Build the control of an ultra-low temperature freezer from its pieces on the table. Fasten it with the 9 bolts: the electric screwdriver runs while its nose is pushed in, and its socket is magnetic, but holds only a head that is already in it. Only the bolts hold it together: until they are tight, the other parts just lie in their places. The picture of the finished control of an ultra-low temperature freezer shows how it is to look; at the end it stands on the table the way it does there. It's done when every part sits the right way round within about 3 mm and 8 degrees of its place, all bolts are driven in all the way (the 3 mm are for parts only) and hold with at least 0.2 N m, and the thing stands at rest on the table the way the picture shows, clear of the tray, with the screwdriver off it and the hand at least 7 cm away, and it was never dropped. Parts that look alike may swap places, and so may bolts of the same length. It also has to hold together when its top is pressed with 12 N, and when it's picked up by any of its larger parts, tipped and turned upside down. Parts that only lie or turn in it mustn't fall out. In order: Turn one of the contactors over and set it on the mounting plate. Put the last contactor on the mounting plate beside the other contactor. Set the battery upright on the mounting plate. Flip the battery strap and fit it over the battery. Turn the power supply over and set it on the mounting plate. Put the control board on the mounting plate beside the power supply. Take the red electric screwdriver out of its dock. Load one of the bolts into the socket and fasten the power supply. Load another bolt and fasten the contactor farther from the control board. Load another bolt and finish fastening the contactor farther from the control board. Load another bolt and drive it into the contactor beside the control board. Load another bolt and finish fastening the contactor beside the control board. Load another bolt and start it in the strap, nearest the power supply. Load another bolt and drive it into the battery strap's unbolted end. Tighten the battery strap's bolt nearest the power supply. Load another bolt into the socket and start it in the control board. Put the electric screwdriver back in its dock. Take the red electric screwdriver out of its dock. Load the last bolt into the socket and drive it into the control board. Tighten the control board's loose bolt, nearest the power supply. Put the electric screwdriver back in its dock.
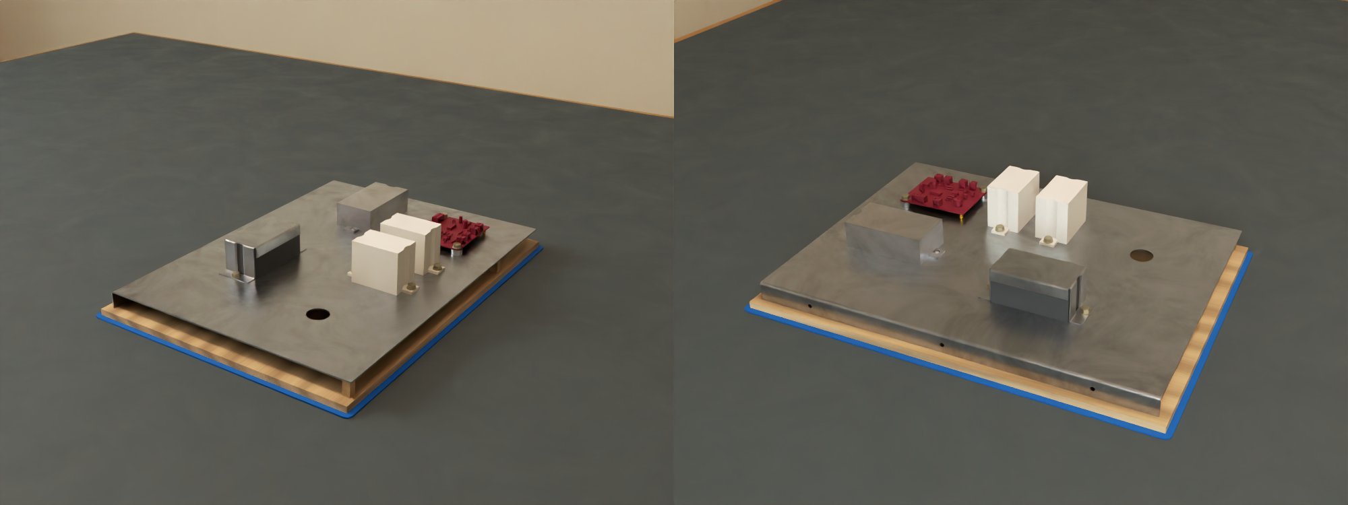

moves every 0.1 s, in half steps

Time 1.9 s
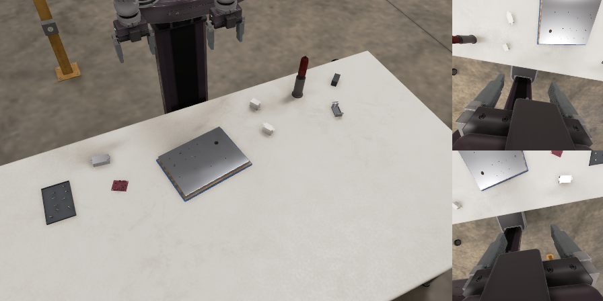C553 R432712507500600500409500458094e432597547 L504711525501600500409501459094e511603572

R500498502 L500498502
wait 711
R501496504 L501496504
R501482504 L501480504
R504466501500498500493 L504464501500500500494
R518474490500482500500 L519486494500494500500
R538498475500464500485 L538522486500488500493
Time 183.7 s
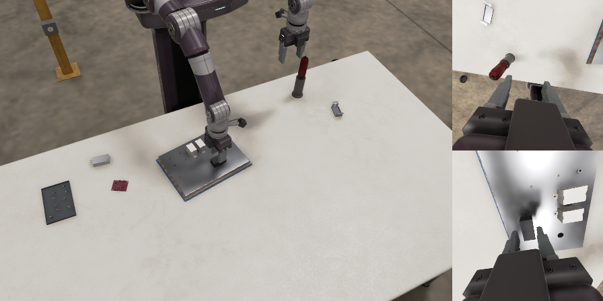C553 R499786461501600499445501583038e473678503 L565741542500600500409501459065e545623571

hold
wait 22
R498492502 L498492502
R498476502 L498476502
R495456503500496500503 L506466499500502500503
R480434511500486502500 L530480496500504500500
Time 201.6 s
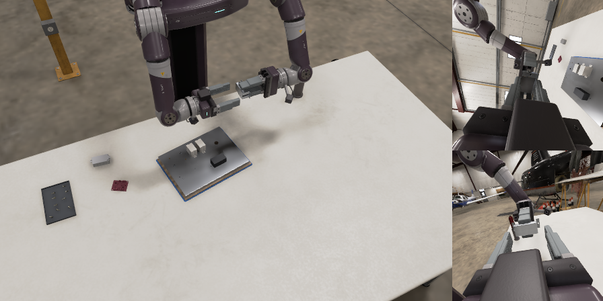C553 R512732487591500541541500409069e451672495 L517733490408501460501600501029e552676548

R520498518
R522498516
R519498514
R519498512
R515498511
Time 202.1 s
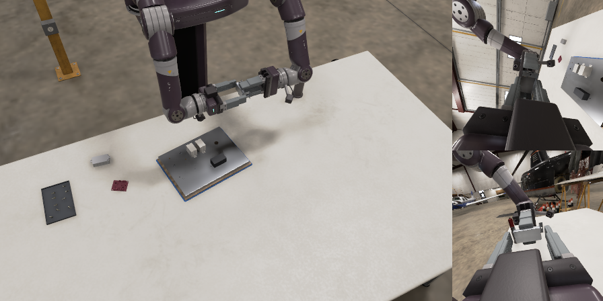C553 R518732491592499540540500408069e455671497 L517733490408501460501600501029e552676548

hold
hold
hold
R498498502500500500460
R500498502500500500460
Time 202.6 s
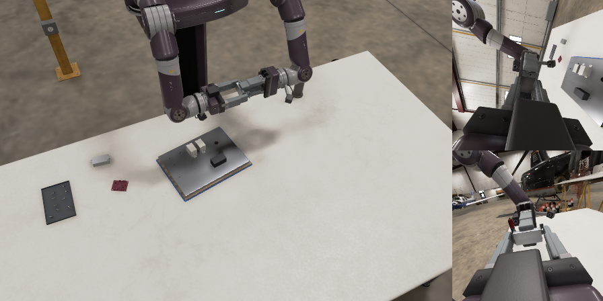C553 R519732491592499540540500408054e456671497 L517732490408501460501600501029e552676548

R500498502500500500460
R498498502500500500490
R498498502500500500490
R498498502500500500490
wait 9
L498498502498500500514
L498498502498500500513
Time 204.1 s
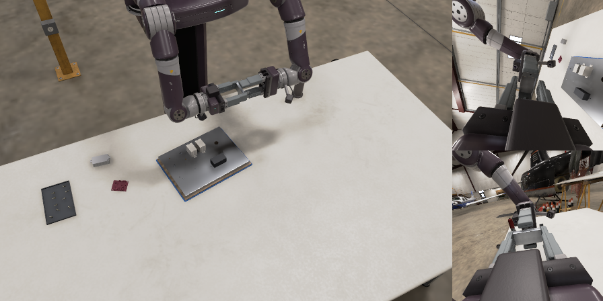C553 R519732491592499540540500408054e456671497 L517733490408500460500600500043e552676548

hold
hold
L500498502
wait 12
Le504496491
Le509490484
Le510490479
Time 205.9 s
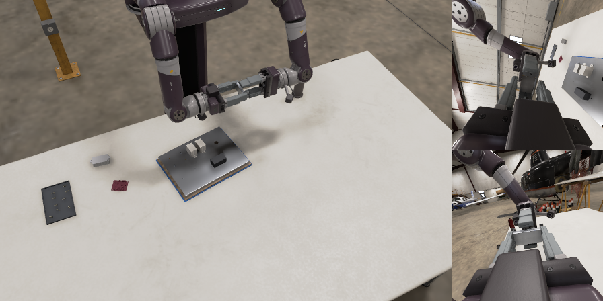C553 R519732491591499540540501409054e456671497 L517732490408500460500600500042e553675547

Le510492481
Le509492484
Le507494484
L505498505
L521498514
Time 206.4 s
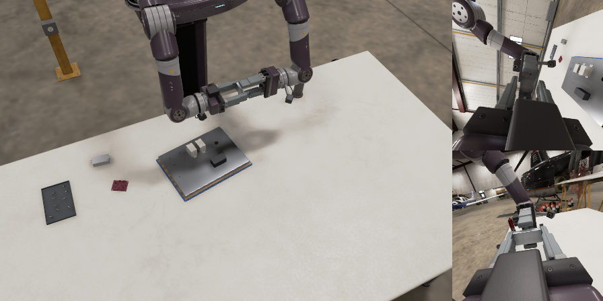C553 R519732491592499540540500408054e456671497 L517732490408500460500600500042e555672543

L543500517504498499500
L564504513509490494500
L573506496514480491500
L565504468520468489500
R493500497498502500500 L556500445523458491500
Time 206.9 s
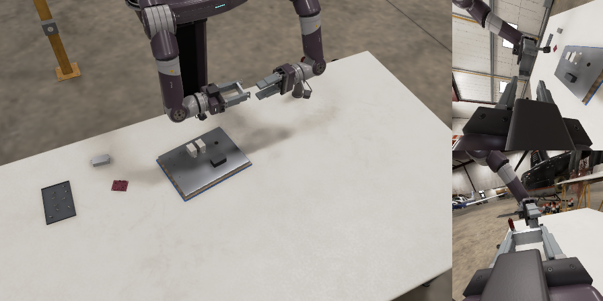C553 R519732491592499540540500408054e456671497 L533734489415510448505599511042e563669548

R479502486497504503500 L556496439521452493500
R476510466493510508500 L561490440518450498500
R501526440485526517500 L566486447515450503500
R521534418481540525500 L572484454514448507500
R524526405484550522500 L577484461512446510500
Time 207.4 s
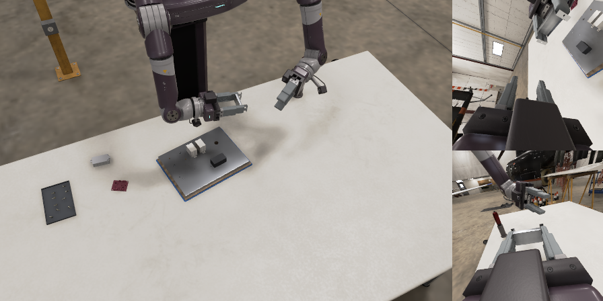C553 R518738479596513523524495403054e453669496 L550732473446521419496596528042e562660549

R515514399490554519500 L579484469511448512500
R504506397495556515500 L581484478511448514500
R494502397498556511500 L583486486512446516500
R483502401500556510500 L583488494510446518500
R473500405504558509500 L580492501509446521500
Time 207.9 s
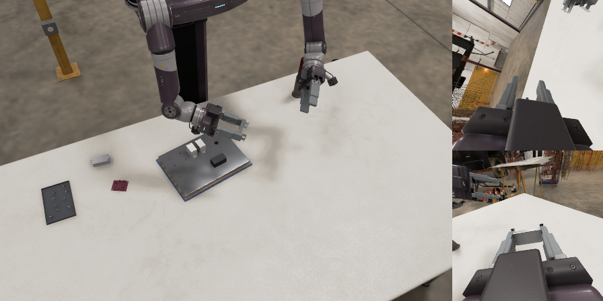C553 R518741451593525475476492403054e454665497 L573729467486526405468590530042e561653551

R464500412508558507500 L578494510509446523500
R454504418510558506500 L576498520509446525500
R445508426513558505500 L572500529508446527500
R439512435517558504500 L566506539509446531500
R431516445519558504500 L559510547510446535500
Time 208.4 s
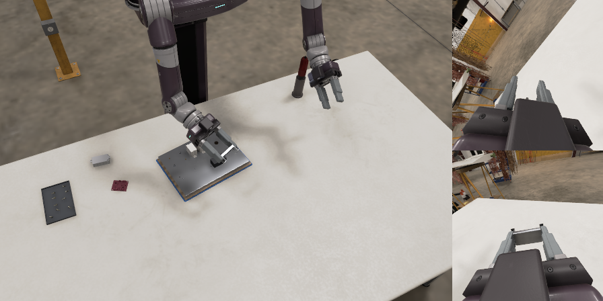C553 R505743429568535436431499427054e455661498 L593729472524536410437576514042e560648552

R424524459524558505500 L549516557510444537500
R421534476532558505500 L533524569513444542500
R425546504541552510500 L511530578518446547500e481468514
R440560544551538520500 L480534588525454550500
R456562579559520528500 L453536596532462552500
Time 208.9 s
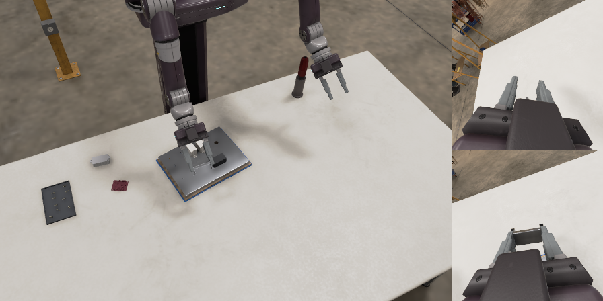C553 R486755427531563428406509467054e457657500 L600737491542563435412545487042e556639556

R467552603560502532500 L437530596533470550500
R474544616558490530500 L429526595534478546500
R474532618555486529500 L426518594536480541500
R474520608551486526500 L435510586532482534500
R479508582537490519500 L450504562522488524500
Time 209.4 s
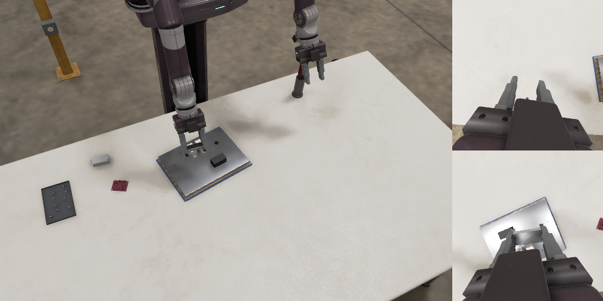C553 R479765455512595470407501464054e459649503 L583743516524592467405515475042e552628561

R486500556525494513500 L465502544516492517500e500484500
R487498546521494510500e502496508 L472500539515492513500
R487500546521494510500 L474500538515492511500
R489502545521494510500 L470500541515492511500
R512510534521490510500 L457492556520488516500
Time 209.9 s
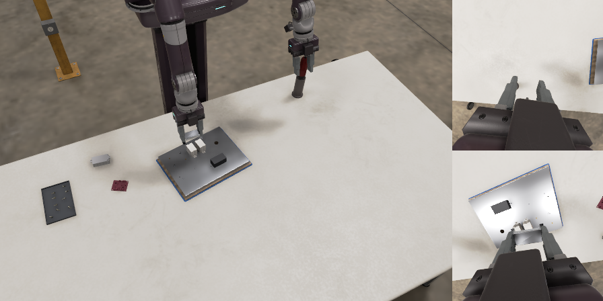C553 R476766468504599491409500459054e460647505 L575743527514597482405508469042e550624563

R539528520518486508500 L445490575525484523500
R564542494511484506500 L451490566523486520500
R576548473504486501500 L463492547517490515500
R576550465500488500500 L479494527510496508500
R570546466498488498500
